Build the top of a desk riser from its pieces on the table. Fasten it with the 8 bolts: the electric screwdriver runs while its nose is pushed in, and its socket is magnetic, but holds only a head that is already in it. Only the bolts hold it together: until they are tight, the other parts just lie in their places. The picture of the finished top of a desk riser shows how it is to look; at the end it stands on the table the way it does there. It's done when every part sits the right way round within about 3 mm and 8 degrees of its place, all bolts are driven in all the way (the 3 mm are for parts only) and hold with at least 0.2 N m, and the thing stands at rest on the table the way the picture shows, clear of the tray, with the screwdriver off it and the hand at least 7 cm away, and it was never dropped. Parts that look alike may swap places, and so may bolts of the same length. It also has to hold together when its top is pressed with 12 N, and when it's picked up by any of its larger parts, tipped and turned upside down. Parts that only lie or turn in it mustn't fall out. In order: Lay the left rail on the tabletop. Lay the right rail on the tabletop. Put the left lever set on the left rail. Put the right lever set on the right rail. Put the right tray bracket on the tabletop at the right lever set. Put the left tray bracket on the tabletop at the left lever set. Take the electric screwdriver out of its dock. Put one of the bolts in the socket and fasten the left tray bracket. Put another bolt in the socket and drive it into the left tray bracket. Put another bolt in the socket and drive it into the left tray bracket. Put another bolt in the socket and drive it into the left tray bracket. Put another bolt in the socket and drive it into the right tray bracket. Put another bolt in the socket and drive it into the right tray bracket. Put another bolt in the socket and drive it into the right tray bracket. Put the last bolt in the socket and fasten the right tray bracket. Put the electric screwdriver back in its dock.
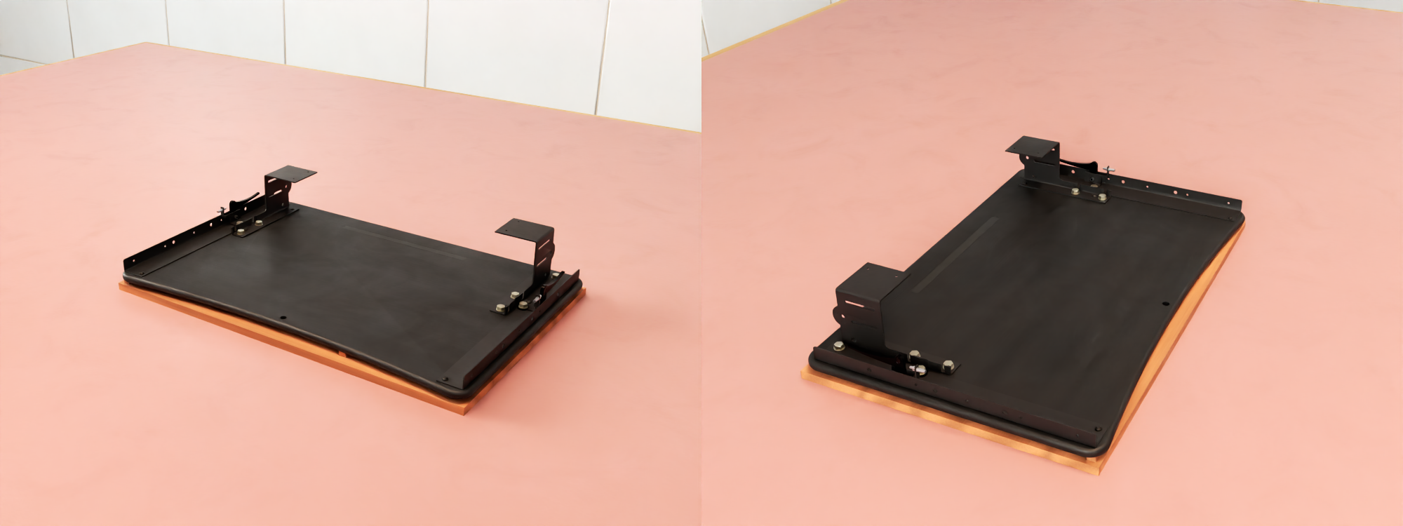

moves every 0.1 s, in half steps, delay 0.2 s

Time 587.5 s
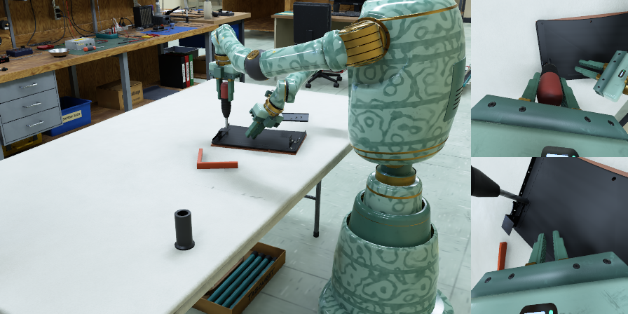C522 R515652673444580521578542546016e586585719 L496620687500600499581499441037e524575621

hold
hold
hold
hold
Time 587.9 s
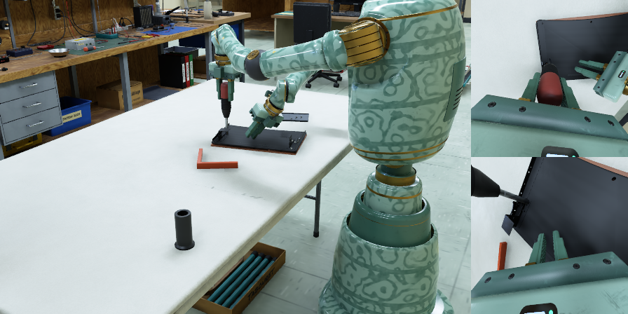C522 R515652673444580521578542546016e586585719 L496620687500600499582499442037e523575621

L502508499500500500500
hold
hold
L500508500
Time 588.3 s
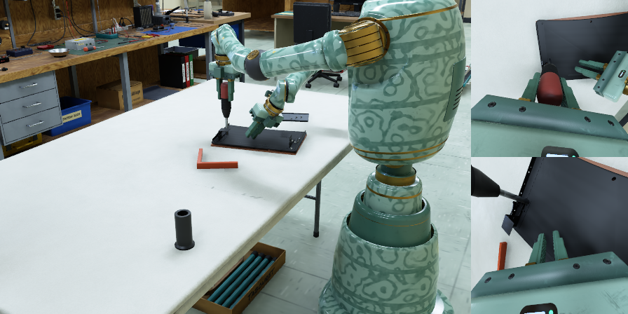C522 R515652673444580521578542546016e586585719 L496620687500600499581499442037e523575621

hold
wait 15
L500504500
L500498500
L500492500
